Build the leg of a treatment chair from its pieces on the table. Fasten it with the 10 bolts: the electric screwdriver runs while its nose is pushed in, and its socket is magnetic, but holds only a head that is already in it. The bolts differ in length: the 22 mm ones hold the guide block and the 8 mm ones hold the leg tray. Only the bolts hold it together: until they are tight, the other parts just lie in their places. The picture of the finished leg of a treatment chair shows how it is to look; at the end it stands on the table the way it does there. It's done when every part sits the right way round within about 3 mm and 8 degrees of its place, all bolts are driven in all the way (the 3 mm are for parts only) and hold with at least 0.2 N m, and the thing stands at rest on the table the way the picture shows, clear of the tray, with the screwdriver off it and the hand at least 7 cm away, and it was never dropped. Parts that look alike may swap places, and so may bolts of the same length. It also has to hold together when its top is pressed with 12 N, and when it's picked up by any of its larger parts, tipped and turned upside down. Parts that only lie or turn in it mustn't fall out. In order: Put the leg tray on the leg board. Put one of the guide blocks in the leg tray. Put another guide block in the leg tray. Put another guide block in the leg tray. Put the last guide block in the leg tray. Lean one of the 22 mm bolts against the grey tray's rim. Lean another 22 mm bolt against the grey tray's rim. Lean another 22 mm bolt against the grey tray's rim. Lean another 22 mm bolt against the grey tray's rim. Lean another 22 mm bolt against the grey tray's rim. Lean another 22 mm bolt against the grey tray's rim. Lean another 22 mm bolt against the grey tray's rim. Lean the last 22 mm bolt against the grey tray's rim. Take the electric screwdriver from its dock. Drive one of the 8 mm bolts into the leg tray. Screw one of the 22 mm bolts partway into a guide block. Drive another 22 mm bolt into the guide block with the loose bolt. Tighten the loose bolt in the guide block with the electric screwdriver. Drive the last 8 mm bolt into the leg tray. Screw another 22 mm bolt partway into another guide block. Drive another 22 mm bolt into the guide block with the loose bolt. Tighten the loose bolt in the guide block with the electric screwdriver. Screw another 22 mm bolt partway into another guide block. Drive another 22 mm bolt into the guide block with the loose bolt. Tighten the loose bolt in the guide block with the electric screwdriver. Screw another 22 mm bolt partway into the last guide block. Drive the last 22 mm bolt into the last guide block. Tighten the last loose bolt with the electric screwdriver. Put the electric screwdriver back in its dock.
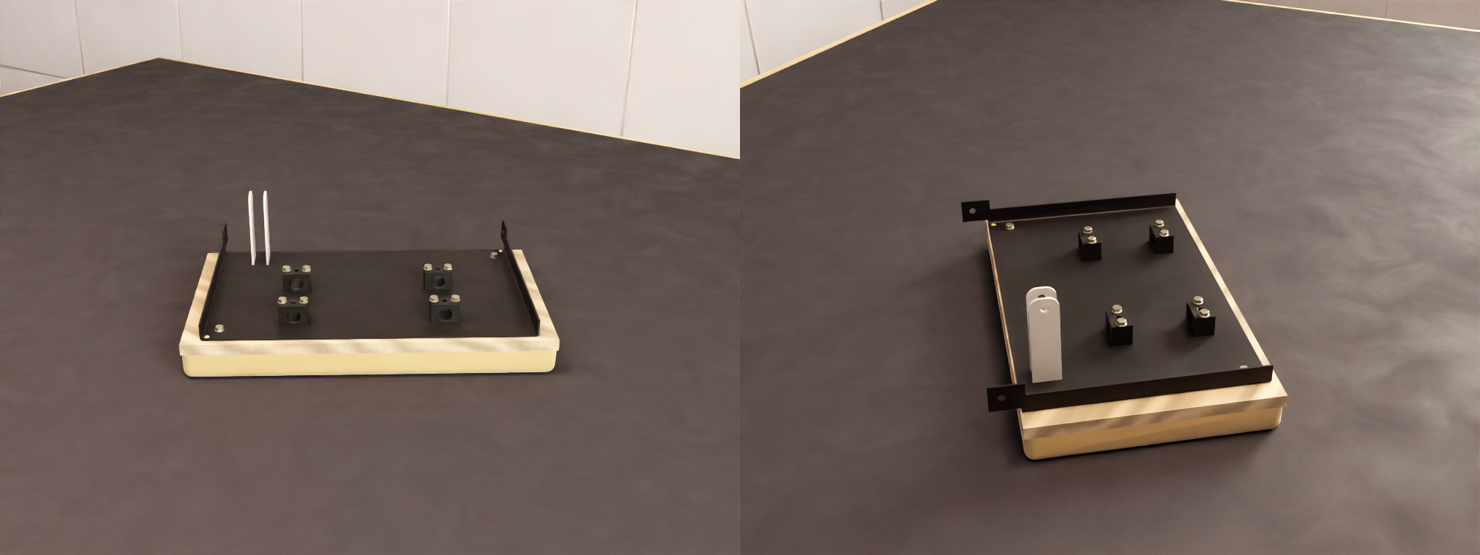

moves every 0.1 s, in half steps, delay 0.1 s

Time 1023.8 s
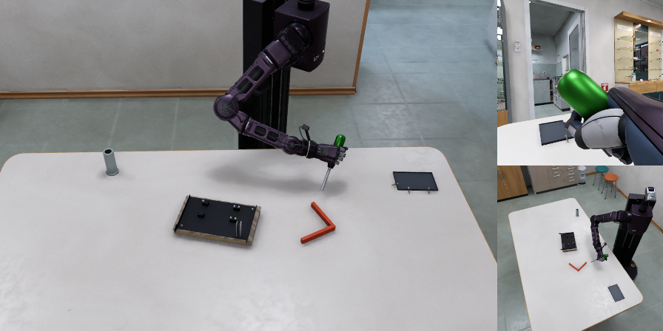C541 R591807610574555538565455439000t530554586i517530558m505529558r492526554l482525552e484766628

R592516537493468520500
R583514532493472520500
R576512529494474517500l501508487
R575510527494474517500
R572512526494476517500
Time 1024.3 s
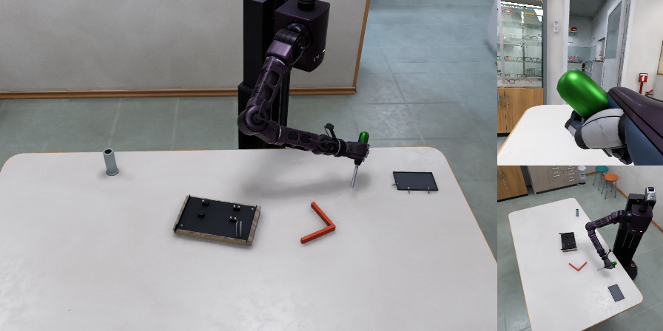C541 R611812619554566552584463460000t530554586i517530558m504529558r492526554l482525552e506762604

R574514525492476518500
R576516529494474517500
R581516533492470518500
R590516538493468520500
R598518541491466521500
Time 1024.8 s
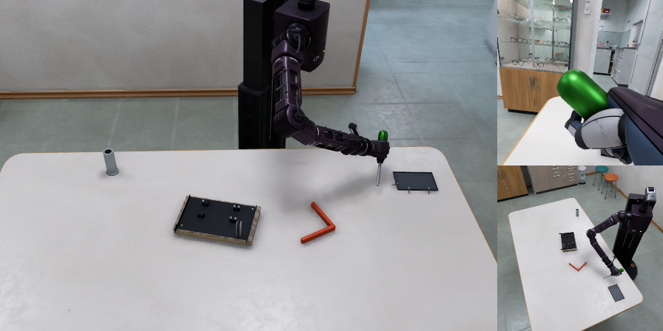C541 R629816626531574559595474482000t530554586i517531558m504529558r492526554l482525552e536754593

R600516542491466521500
R589516536490468519500
R560520517492478514500l500508487e600488541
R530524501494488507500
R509518495
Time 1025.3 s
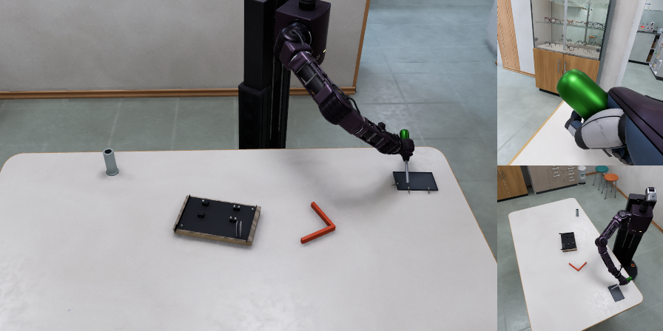C541 R649822633505580560599488507000t530554586i517531558m504529558r492526554l482525552e573744598

hold
hold
Rm500511493
hold
hold
hold
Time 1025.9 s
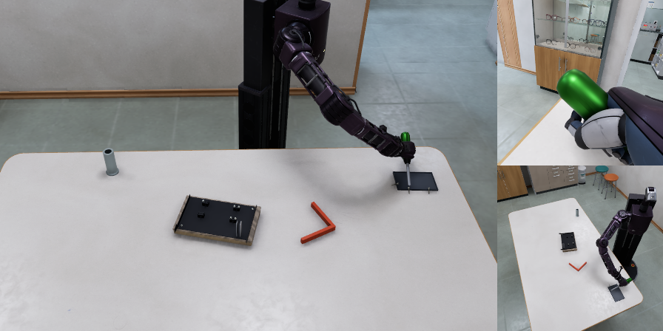C541 R649823632505580560599488507000t530554586i517531558m505529558r492526554l482525552e574747600

Ri500509488
hold
R499498503497500499500
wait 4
Rm500511492
hold
hold
hold
R497498499
R496500495
R495500491
